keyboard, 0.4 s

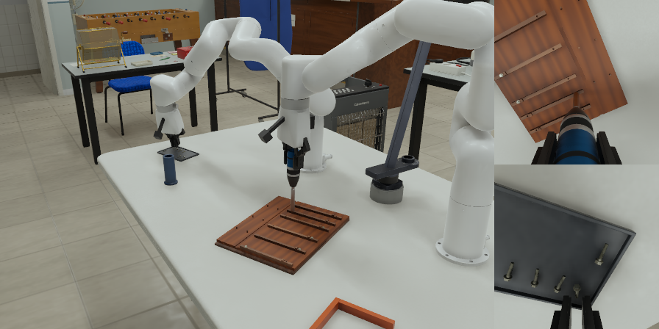R -314 651 1832, 10 97 22, -91 0 41, 10. L 116 499 1231, -1 100 1, -48 -1 88, 37. Camera 688, -1 39 92, 100 3 0

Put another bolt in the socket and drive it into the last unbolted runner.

R> a1 f6 L> x10
